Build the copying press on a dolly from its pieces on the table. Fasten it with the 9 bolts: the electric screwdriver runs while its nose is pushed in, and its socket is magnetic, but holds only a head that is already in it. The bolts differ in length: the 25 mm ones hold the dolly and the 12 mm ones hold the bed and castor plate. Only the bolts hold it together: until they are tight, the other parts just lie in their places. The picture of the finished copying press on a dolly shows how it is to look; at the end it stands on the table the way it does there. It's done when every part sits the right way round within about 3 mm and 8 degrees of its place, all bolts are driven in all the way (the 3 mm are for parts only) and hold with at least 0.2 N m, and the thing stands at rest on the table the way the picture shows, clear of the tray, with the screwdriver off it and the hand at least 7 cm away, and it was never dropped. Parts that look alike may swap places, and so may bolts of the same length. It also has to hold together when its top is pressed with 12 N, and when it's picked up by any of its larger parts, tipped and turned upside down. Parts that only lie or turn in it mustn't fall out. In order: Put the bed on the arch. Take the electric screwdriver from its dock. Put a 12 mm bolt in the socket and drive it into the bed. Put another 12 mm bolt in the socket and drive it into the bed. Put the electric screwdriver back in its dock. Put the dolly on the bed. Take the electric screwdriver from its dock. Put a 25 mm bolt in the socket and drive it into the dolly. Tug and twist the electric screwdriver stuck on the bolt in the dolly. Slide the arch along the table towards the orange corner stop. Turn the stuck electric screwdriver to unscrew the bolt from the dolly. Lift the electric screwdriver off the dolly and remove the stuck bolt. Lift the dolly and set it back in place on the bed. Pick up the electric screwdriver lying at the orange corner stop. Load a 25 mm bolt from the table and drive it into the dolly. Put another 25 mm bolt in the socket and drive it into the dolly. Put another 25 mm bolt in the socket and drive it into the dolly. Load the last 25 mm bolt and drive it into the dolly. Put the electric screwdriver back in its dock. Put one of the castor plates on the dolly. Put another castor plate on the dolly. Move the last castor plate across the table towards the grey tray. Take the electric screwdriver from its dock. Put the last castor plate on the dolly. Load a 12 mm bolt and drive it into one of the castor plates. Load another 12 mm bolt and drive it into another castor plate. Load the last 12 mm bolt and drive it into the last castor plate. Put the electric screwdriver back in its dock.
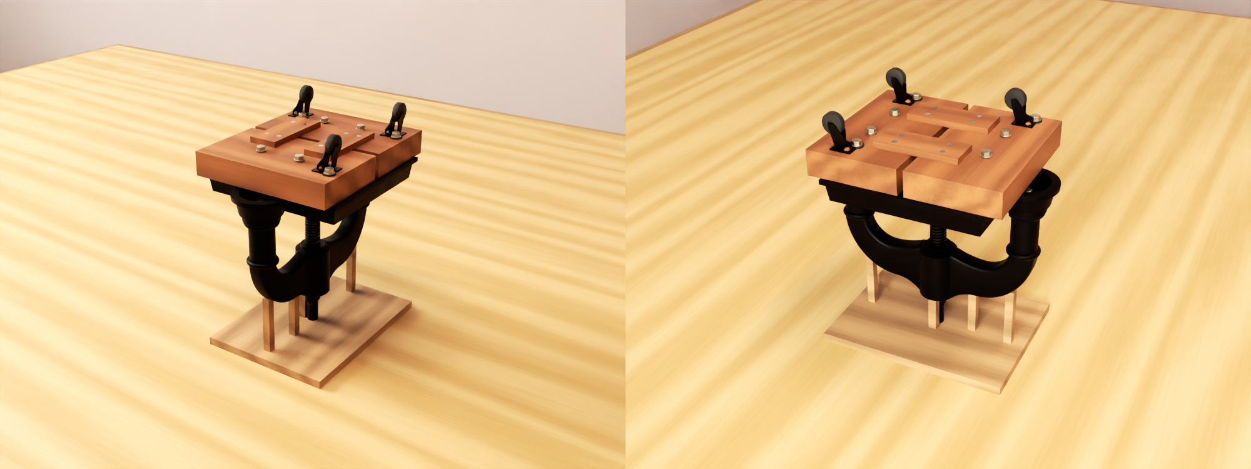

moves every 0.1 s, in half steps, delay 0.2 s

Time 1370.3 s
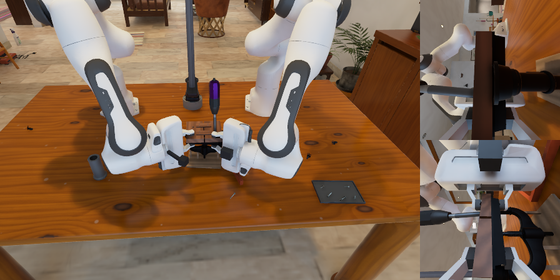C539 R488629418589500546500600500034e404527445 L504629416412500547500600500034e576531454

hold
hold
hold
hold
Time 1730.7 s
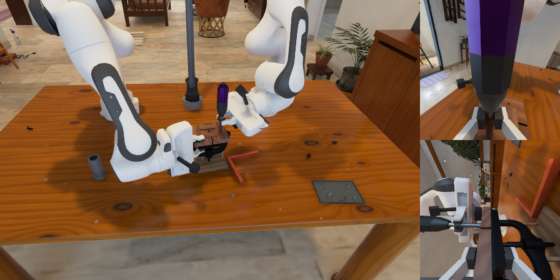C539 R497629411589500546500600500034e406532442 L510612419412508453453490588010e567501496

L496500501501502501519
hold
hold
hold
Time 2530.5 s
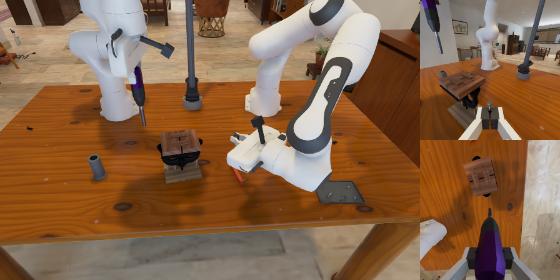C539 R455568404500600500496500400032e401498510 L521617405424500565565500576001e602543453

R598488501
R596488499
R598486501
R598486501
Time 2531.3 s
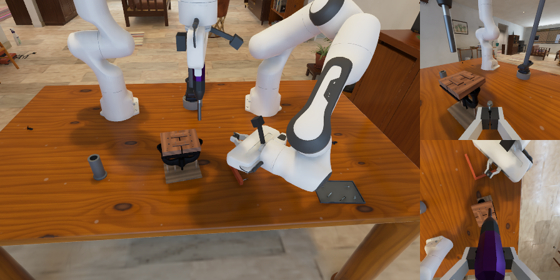C539 R497562404500600499496499400032e408502485 L521617405424500565565500576001e602543453

R575520501
R558522501
R541520501
R521514501
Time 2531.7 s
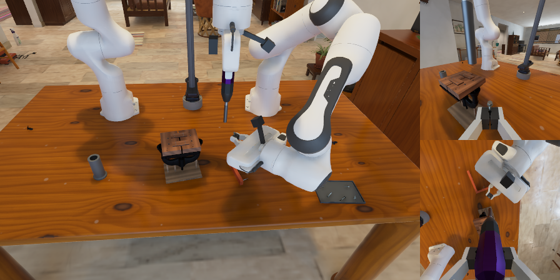C539 R517565404500600500496500400032e417511470 L521617405424500565565500576001e602543453

R508508500
R501504499
hold
hold
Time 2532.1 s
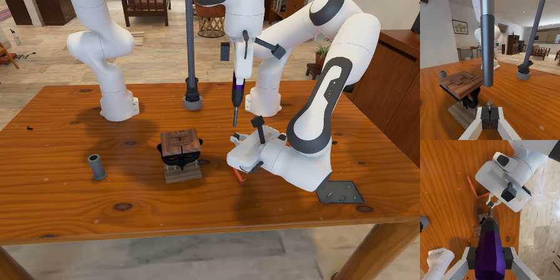C539 R521568404500600499496499400032e419513468 L521617405424500565565500576001e603543453

R500496500
hold
hold
hold
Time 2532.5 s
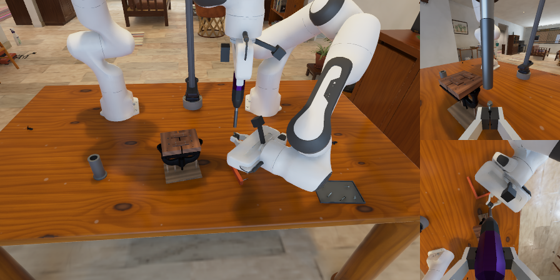C539 R521569404500600499496499400032e419513468 L521617405424500565565500576001e603543453

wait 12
L500500500500500500509
hold
hold
hold
hold
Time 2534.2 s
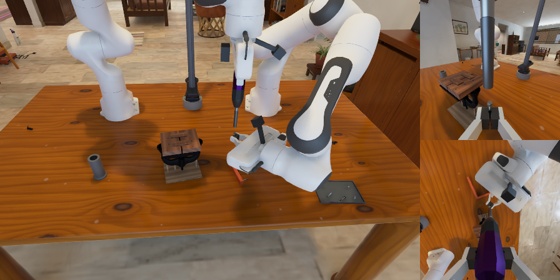C539 R521568404500600499496499400032e419513468 L521617405424500565565500576002e602543453

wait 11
R499500501
R499504501
R501510501
R501516501
R501518501
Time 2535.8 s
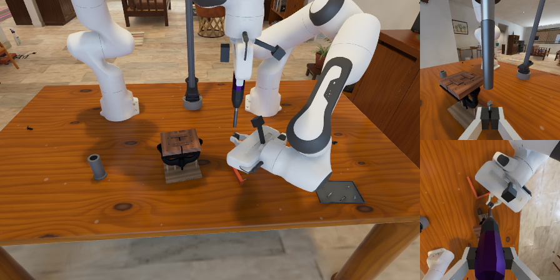C539 R521569404500600499496499400032e419513468 L521617405424500565565500576002e602543453

R501516501
R500516503
R500512503
R500508500
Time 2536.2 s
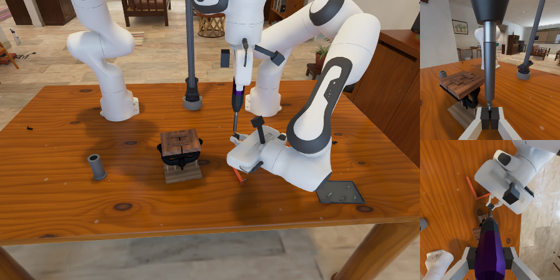C539 R521573404500600499496499400032e419513468 L521617405424500565565500576002e602543453

R499508499
R499512499
R497514500 L499496501501500501509
R499514501
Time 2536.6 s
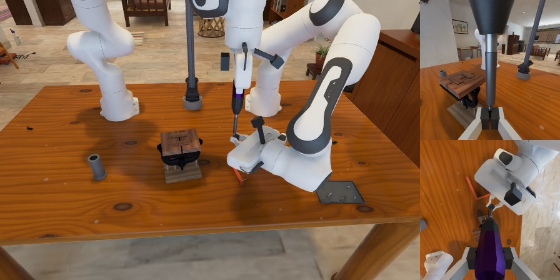C539 R521575405501600499496499400032e419513468 L521617405424500565565500576002e602543453

R500510500
hold
R499508499
R499504499 L500498500
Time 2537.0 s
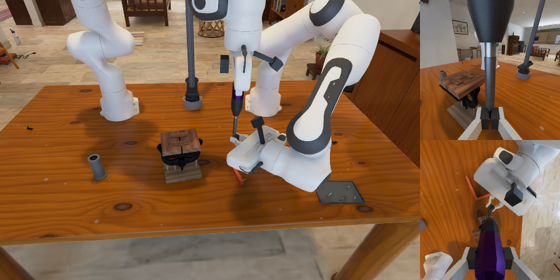C539 R521576405500600499496499400032e419513468 L521617405424500565565500576003e603543453

R500496500
R500496500
R500498500 L500498500
hold
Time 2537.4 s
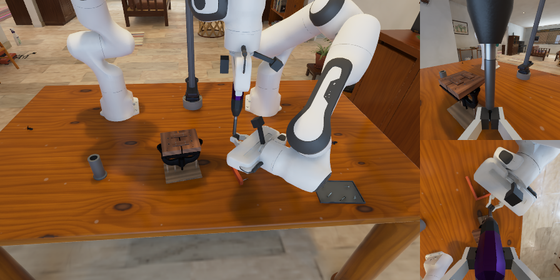C539 R521576404501600500496500400032e419513468 L521617405424500565565500576003e603543453

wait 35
L500500500500500500514
R500498500 L500500500500500500512
hold
hold
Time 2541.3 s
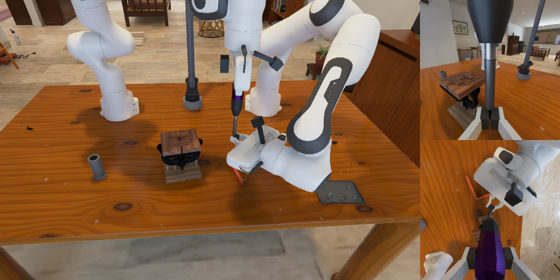C539 R521576404500600500496500400032e419513468 L521617405424500565565500576007e603543453

hold
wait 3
R500496500 L501502499
R500492500 L506502494
R496486501 L513504490499500499500
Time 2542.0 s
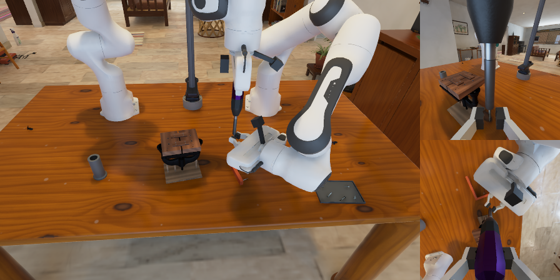C539 R521576405500600499496499400032e419513468 L521617405424500565565500576014e603543453

R487478504 L518506484499500496500
R470474504 L527508481500500492495
R452470506 L535508479501500484500
R434474507 L542510477501498476500
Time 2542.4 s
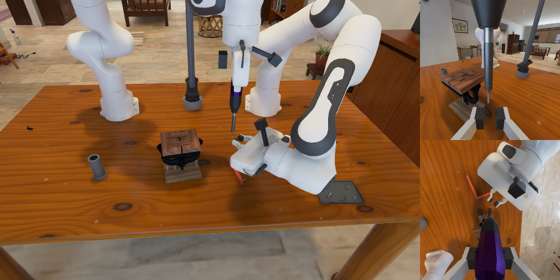C539 R519573405501600499497499400032e418512469 L524618402424502565565499576014e603544453

R418482509 L542514477500496472500
R410498509 L544516479501496467500
R410512509 L544516481501496465500
R421524509 L545514483498496465500
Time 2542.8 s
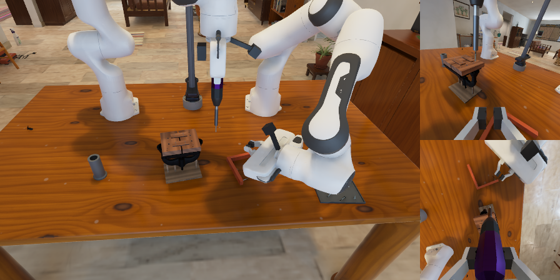C539 R501569407501600499497499400032e409503484 L534621397425517564562484577009e602541454

R438530506 L545516486498494465500
R458530506 L548516488500492466500
R476526504 L548516491500492466500
R489520503 L548516491498490465500e494474517
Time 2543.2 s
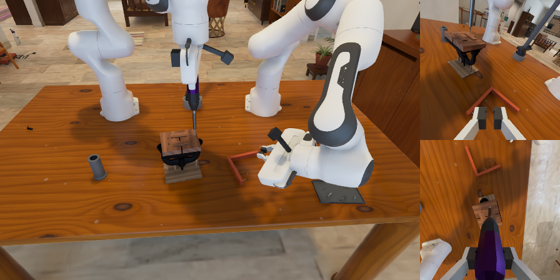C539 R489575408501600500496500400032e406500493 L543624394428534561553471579009e600537456

R497516503 L548516491498490465500
R501512501 L552516490497488466500
R501510501 L549518490497488466500
R501508501 L548518491497486466500
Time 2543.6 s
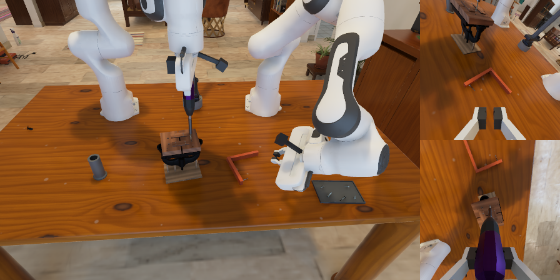C539 R486580409500600500496500400032e406500495 L553628392435552555538459583009e598531459

R501506501 L548518491497484466500
L549518490496484467500
R500502500 L547520490494484469500
L547518490494484469500
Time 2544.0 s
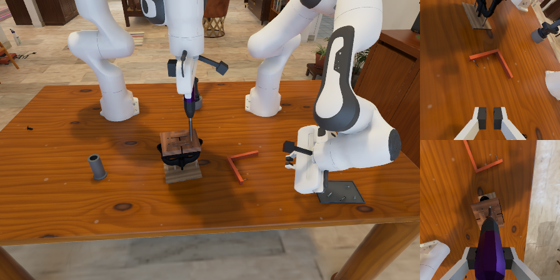C539 R487581409500600499496499400032e406500494 L564632390444568547517454587009e595526462

L549518490494482469500
L549518490493480470500
L549520493493480470500
L549520493491480472500
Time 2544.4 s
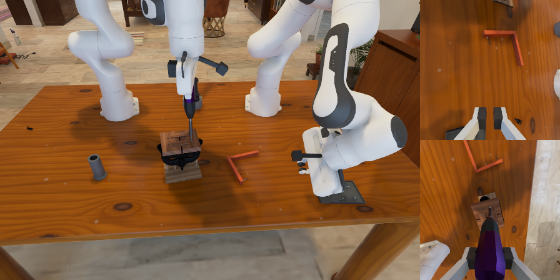C539 R487582409500600500496500400032e406500494 L575636387455581537494456589009e593523464

L548520494491480472500
L549520493490478473500
L548522494490478473500
L545522494489478475500
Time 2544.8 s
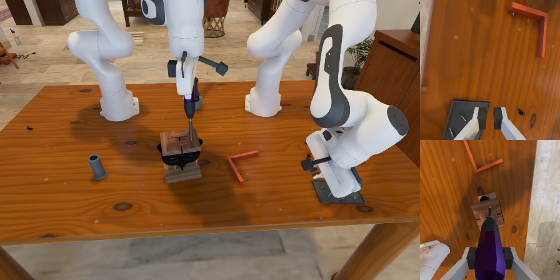C539 R487582409500600500496500400032e406500494 L587640385470592525469466589009e590520467

L542524491487478473500
L544530493487478473500
L540534494487476476500
L535536496486478480500
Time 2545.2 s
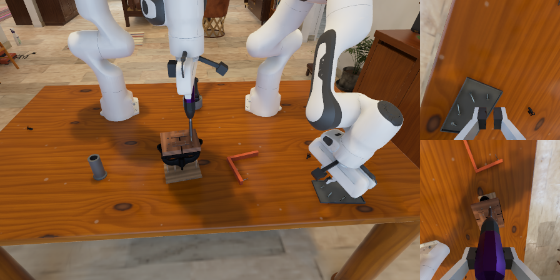C539 R487582409500600499496499400032e406500494 L597646384485598512449482584009e589519467

L527538496487482482500e480512480
L520536497490484485500
L511532500491490489500e476514479
L510526501496494493500
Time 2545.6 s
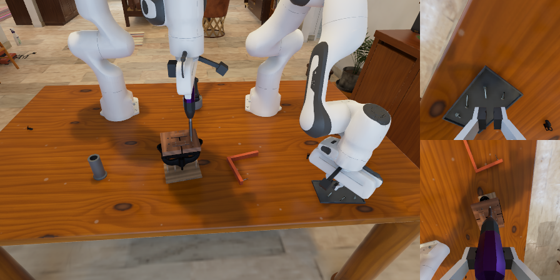C539 R487582409500600499496500400032e406500494 L603653383497600502435496576009e585522463

R500498500 L500518500499498496500
L501512501e489506492
hold
hold
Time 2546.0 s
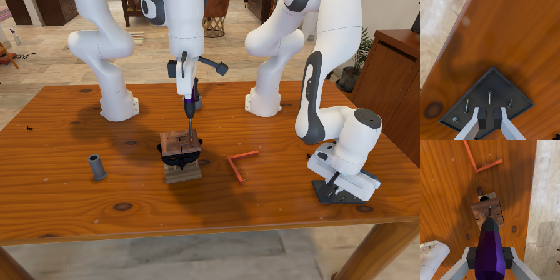C539 R487582409500600499496499400032e406500494 L604657383500600500433500574009e583523461

hold
hold
hold
hold
hold
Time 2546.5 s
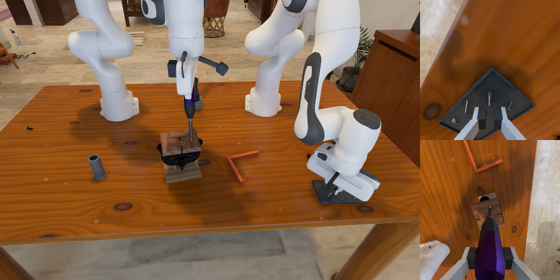C539 R487582409500600499496499400032e406500494 L604657383500600500433500574009e582524460

hold
hold
hold
hold
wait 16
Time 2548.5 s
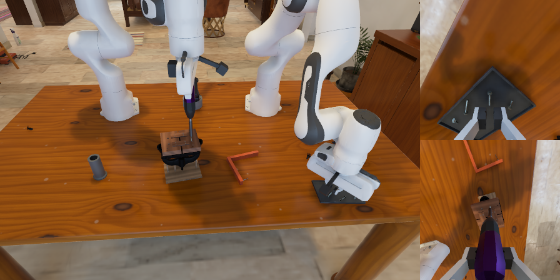C539 R487582409500600499496500400032e406500494 L604657383500600500433500574009e582524460

hold
hold
hold
hold
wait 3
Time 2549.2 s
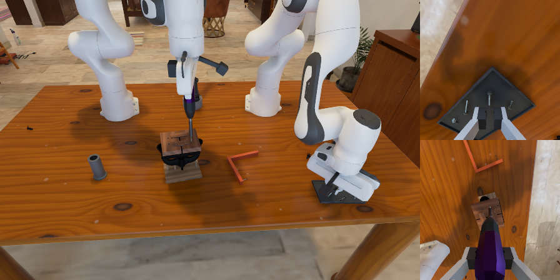C539 R487582409500600499496500400032e406500494 L604657383500600500433500574009e582524460

hold
hold
hold
hold
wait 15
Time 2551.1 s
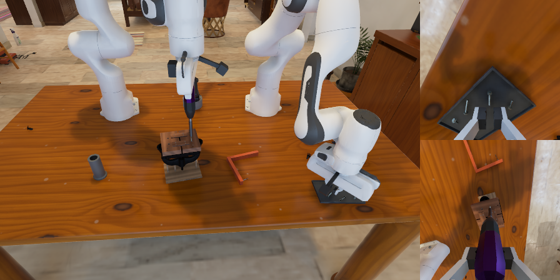C539 R487582409500600499496500400032e406500494 L604657383500600500433500574009e582524460

R500500500
R500506500 L499506499
R501512499 L500510497e493508490
R501514499 L499514499
R501512499 L499514499e490510490
R503506500 L500512500
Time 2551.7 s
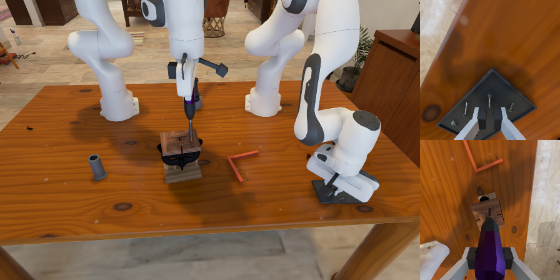C539 R487583409500600500496500400032e406500493 L604658383500600500433500574009e582525459

R500502500 L500508500e490506493
R500500500 L501506501
R501500499 Le487504496
R503498500 L501502499
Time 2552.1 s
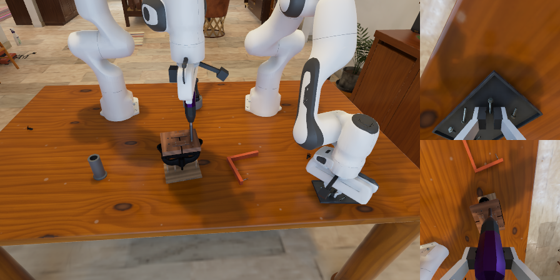C539 R487585409500600499496499400032e406500492 L604661383500600500433500574009e580526458

R501498501 L499502499e489504497
R500498503
R499498501
R497498500
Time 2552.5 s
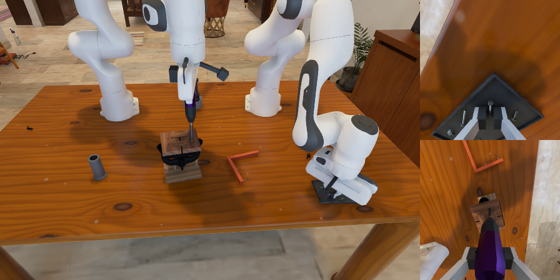C539 R487585409500600499496499400032e406500492 L604662383500600500433500574009e578527457

L500500500
R499498499
hold
hold
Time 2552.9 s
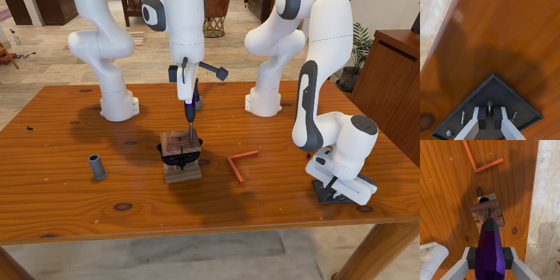C539 R487585409501600499496499400032e406500492 L604662383500600500433500574009e578527457

R501500501
R501502501
R500506503
R499508501
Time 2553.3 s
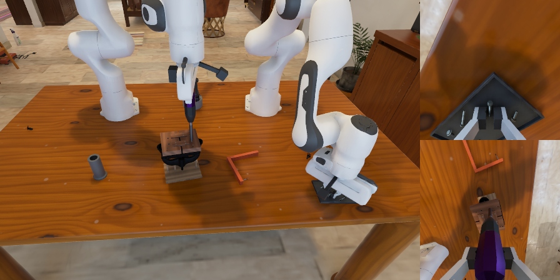C539 R487585409500600499496499400032e406500492 L604662383500600500433500574009e578527457

R500510500
hold
hold
hold
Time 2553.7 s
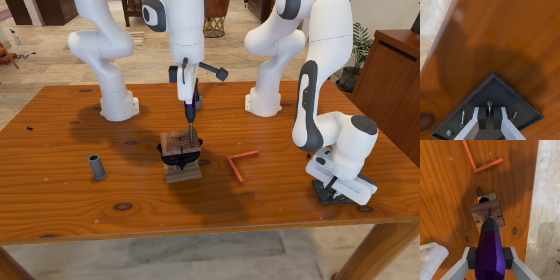C539 R487586409500600499496499400032e406500492 L604662383500600500433500574009e578527457

R500508500
hold
hold
R499508501
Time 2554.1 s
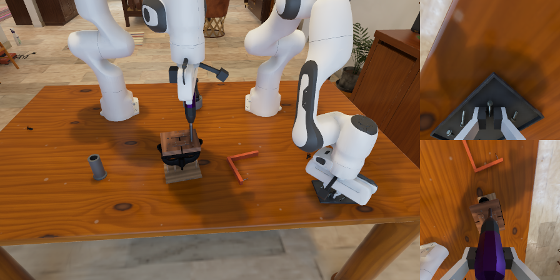C539 R487586409500600499496499400032e406500492 L604662383500600500433500574009e578527457

hold
hold
hold
hold
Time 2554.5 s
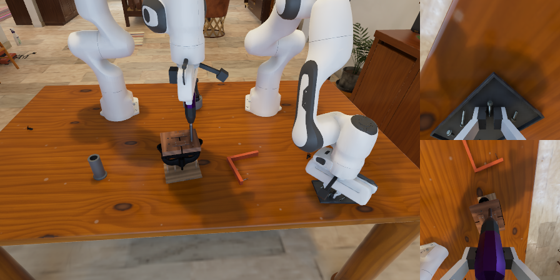C539 R487586409500600499496499400032e406500492 L604662383500600500433500574009e578527457

hold
R500508500
hold
hold
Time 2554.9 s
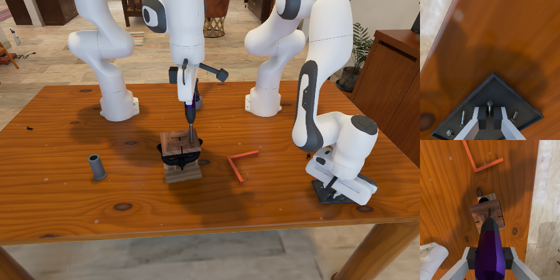C539 R487586409500600499496499400032e406500492 L604662383500600500433500574009e578527457

hold
hold
hold
hold
